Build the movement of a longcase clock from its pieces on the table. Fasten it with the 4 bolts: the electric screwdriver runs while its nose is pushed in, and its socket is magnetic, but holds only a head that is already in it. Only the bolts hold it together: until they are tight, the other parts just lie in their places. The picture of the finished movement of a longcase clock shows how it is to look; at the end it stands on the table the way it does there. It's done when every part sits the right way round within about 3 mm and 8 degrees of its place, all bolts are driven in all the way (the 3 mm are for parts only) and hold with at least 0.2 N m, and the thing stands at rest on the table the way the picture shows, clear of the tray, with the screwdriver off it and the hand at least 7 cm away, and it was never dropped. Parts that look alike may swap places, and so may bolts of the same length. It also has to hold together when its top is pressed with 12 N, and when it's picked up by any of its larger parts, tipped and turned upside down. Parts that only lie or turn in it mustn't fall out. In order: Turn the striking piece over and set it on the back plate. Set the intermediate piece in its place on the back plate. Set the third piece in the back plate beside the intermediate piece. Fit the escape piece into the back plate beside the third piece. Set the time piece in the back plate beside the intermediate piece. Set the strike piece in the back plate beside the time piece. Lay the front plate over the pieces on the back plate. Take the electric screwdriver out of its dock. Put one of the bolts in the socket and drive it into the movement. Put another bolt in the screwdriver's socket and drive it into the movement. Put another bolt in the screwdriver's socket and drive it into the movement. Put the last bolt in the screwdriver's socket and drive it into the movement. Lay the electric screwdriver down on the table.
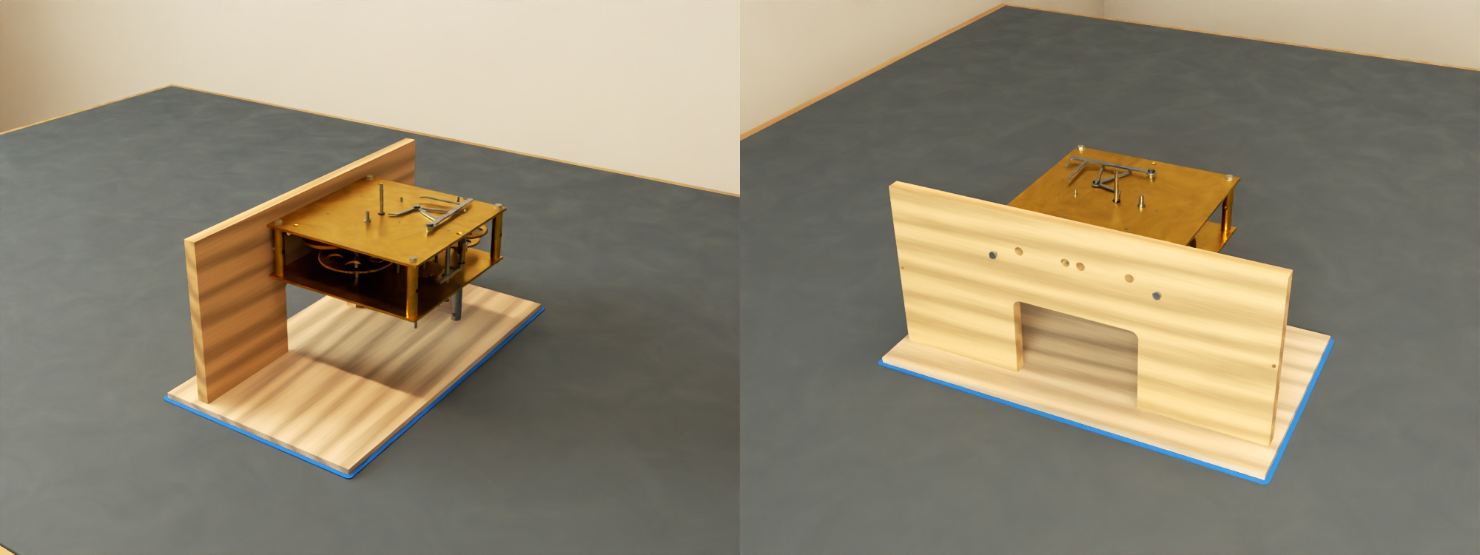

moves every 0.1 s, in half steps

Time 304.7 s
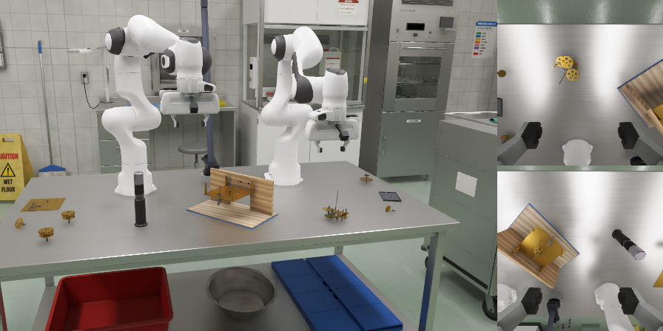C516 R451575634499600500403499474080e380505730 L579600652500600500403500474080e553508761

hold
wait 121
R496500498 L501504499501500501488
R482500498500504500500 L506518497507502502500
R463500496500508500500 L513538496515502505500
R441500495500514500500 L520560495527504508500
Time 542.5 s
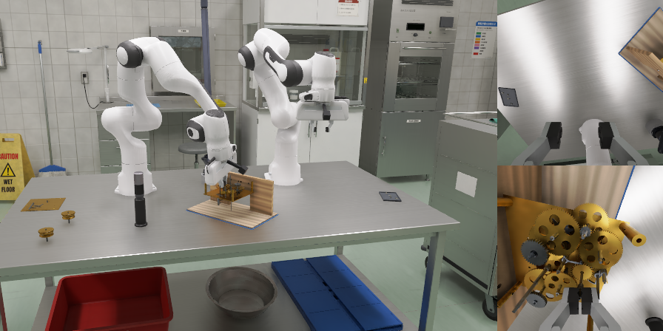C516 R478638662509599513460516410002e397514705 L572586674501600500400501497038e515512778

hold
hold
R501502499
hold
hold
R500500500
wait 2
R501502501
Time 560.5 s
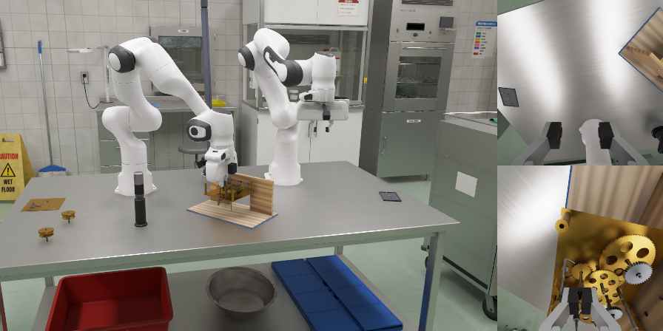C516 R478638662502600503538496592002e391516697 L572586674501600500400501497038e515512778

hold
R500502500
hold
R499502499
hold
hold
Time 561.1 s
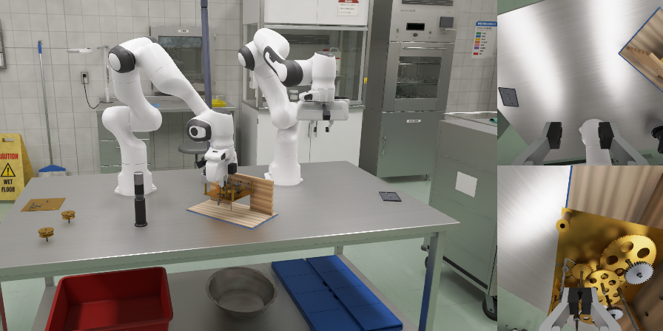C516 R478638662502600503538496592002e391516697 L572586674501600500400501497038e515512778

hold
hold
Re487508480
hold
hold
hold
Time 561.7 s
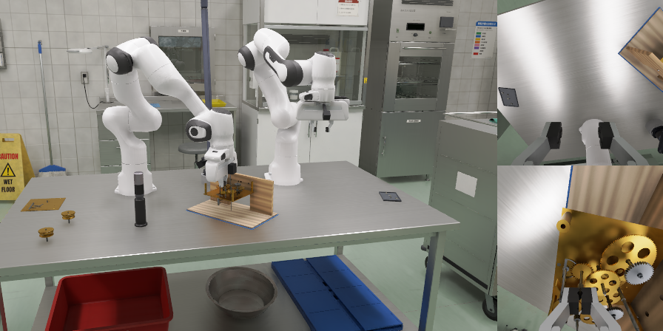C516 R478638662502600503539496592002e389517695 L572586674501600500400501497038e515512778

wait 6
R500498500
R500492500499502501500
R499488499497496500500
R500490497497482497500
R499494499497474497500
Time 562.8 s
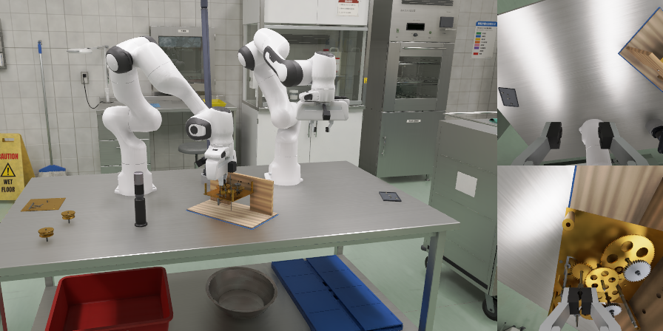C516 R478636661502600502534497594002e389516696 L572586674501600500400501497038e515512778

R501498501497474497500
R500500500497480497500
hold
R500500500500496500500
hold
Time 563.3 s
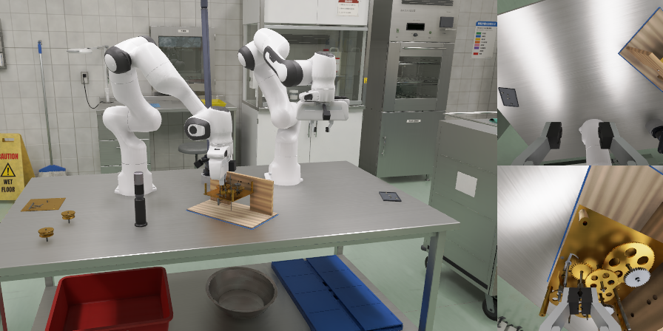C516 R478636661504600501520498598002e388516696 L572586674501600500400501497038e515512778

hold
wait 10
R501504501500500497500
R501508501502500496500
R500508503
R500504500
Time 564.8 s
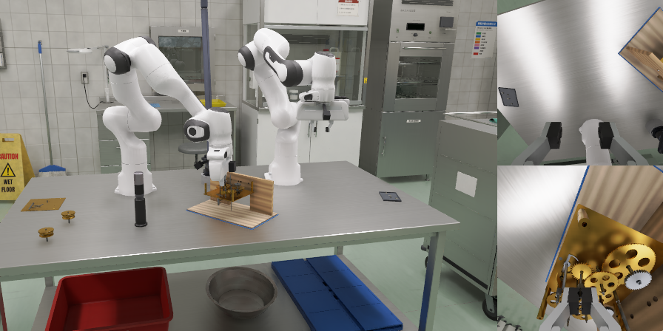C516 R478637662505600502519498598002e387517695 L572586674501600500400501497038e515512778

hold
hold
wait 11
R500502500
hold
R503502500
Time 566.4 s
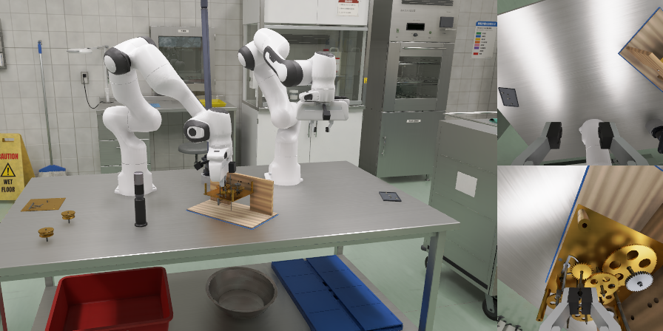C516 R478638662505600502519497598002e387517694 L572586674501600500400501497038e515512778

hold
hold
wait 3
R499500501
R499502501
hold
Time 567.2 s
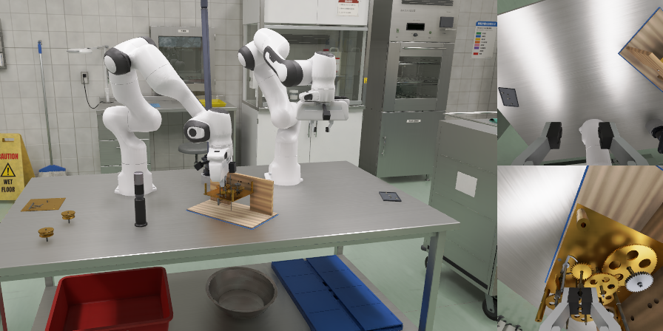C516 R478638662505600502519497598002e388517694 L572586674501600500400501497038e515512778

R499500499
R499500499
hold
R500502500
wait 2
R501502499
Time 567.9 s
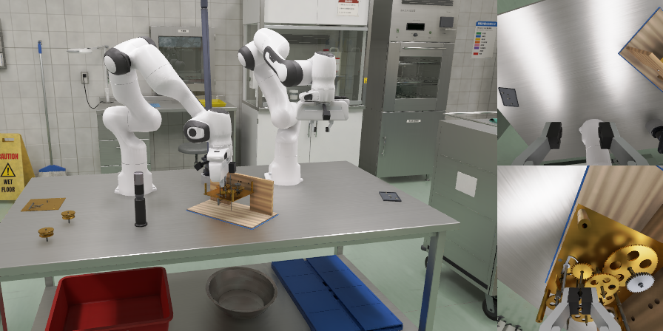C516 R478638662505600502519497598002e388517694 L572586674501600500400501497038e515512778

hold
hold
R500502500
hold
R499502501
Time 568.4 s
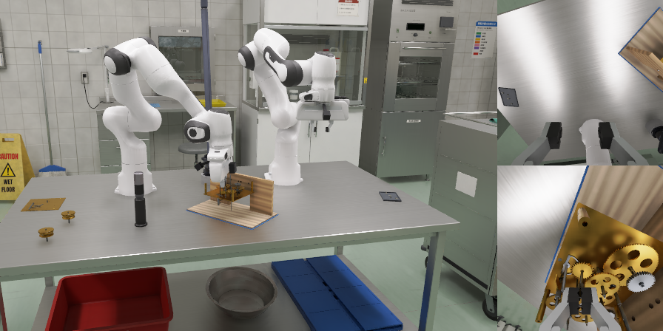C516 R479638662505600502519497598002e388518694 L572586674501600500400501497038e515512778

hold
hold
hold
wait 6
Re481512477
hold
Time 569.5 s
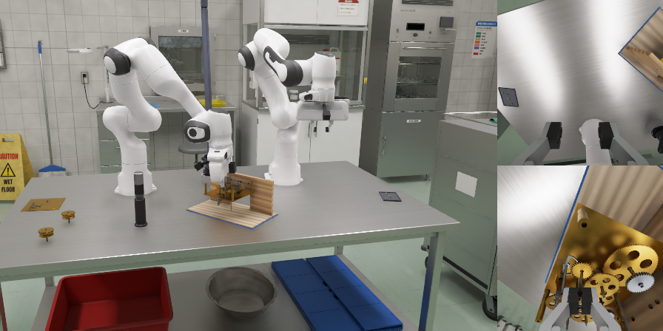C516 R478638662505600501519498598002e387518693 L572586674501600500400501497038e515512778

R499502499
hold
hold
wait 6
R500498500
R500494500499500499500
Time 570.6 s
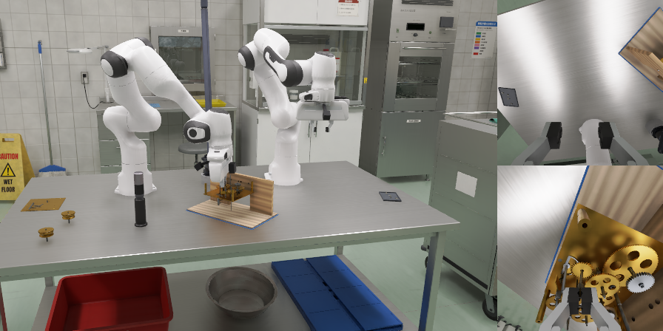C516 R478638662505600502519497598002e385519691 L572586674501600500400501497038e515512778

R500490500497506497500
R499490499497516494500
R499492499499532496500
R499496499501548501500
R500498500503558506500
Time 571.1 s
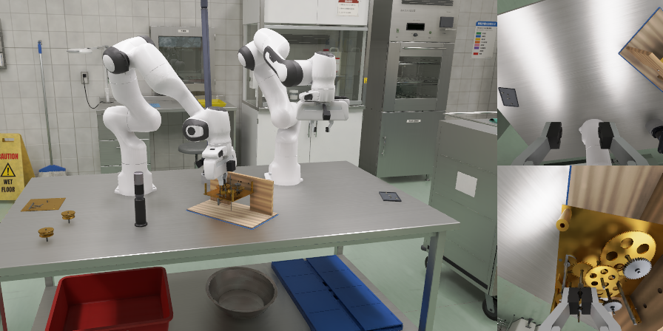C516 R478636661507600499545498589002e386517695 L572586674501600500400501497038e515512778

R500500500503562506500
R500500500504562504500
R500500500504562504500
R500498500503560506500
R501500501503560506500
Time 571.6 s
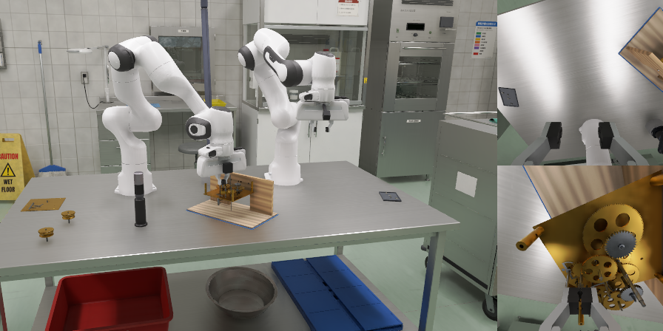C516 R478636662502600500586499550002e390515699 L572586674501600500400501497038e515512778

R500500500503562506500
R500500500504562504500
R500498500504562504500
R500500500503562506500
R500500500503560506500
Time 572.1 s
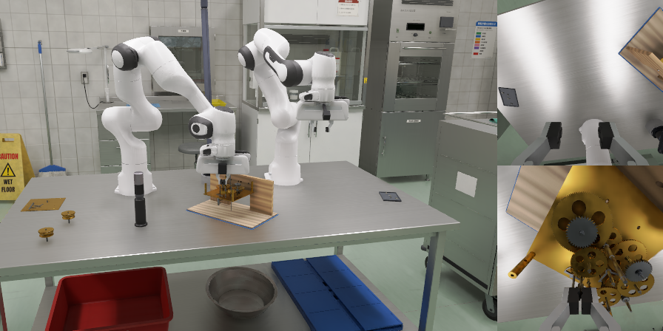C516 R478636662498600503600503495002e393515700 L572586674501600500400501497038e515512778

R500500500503560506500
R500500500504562504500
R500500500504562504500
R500498500504562504500
R500498500503560506500
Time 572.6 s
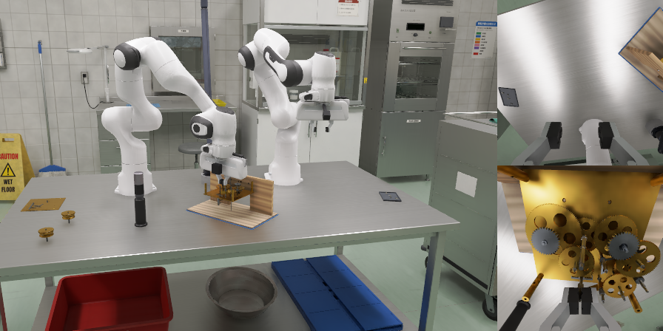C516 R478636662497600508581508442002e395515701 L572586674501600500400501497038e515512778

R500500500503562506500
R500500500504562504500
R500500500504562504500
R500500500504560504500
R500500500503560506500
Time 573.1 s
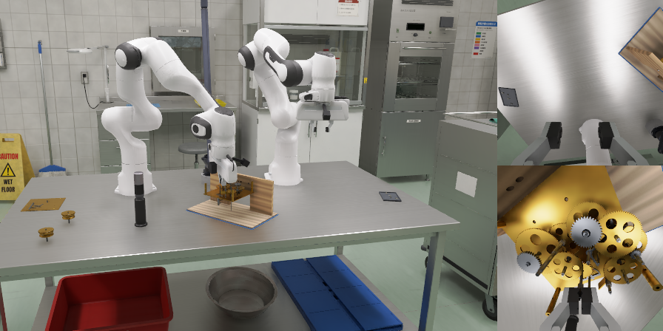C516 R478636662498599513542512410002e396515702 L572586674501600500400501497038e515512778

R500500500503562506500
R501500501504560504500
R500500500504558504500
R500500500504548504500
R500500500503536503500
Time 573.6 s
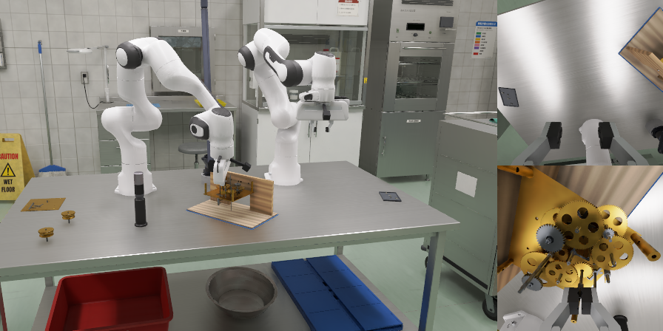C516 R478636662501599516487516402002e397515703 L572586674501600500400501497038e515512778

R500500500501520501500
hold
hold
R500500500500500500500
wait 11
R500504500501500501500
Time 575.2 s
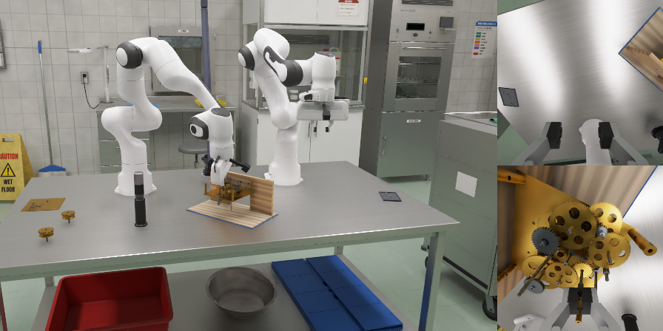C516 R478636662502599516481516403002e397515704 L572586674501600500400501497038e515512778

R501508501501502504500
hold
R500502500
hold
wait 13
R500502500
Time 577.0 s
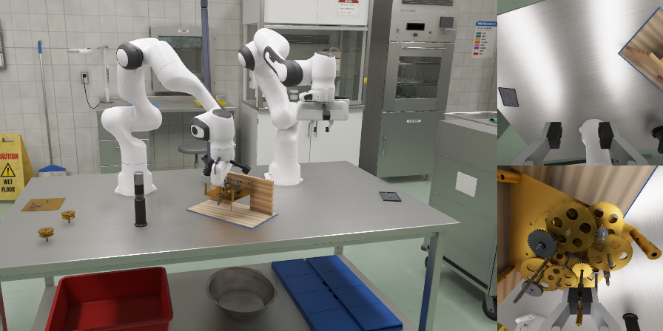C516 R478637662500599517480517403002e397516703 L572586674501600500400501497038e515512778

hold
R501504501
hold
hold
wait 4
R499500501
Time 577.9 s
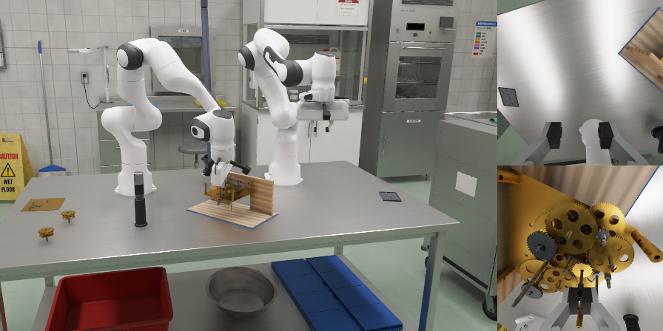C516 R478638662500599517480517403002e398516702 L572586674501600500400501497038e515512778

hold
R499502499
hold
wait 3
R500502500
hold
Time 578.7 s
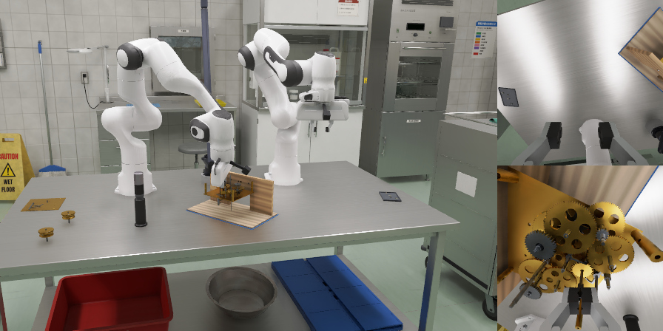C516 R478638662500599517480517403002e398516702 L572586674501600500400501497038e515512778

hold
hold
hold
R501502499
hold
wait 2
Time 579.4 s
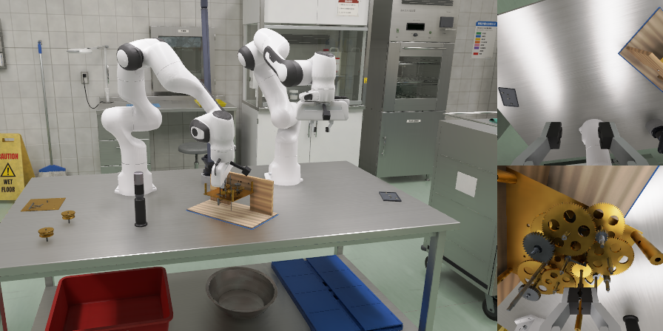C516 R478639662500599517480517403002e398516702 L572586674501600500400501497038e515512778

R501502501
hold
R500502503
hold
hold
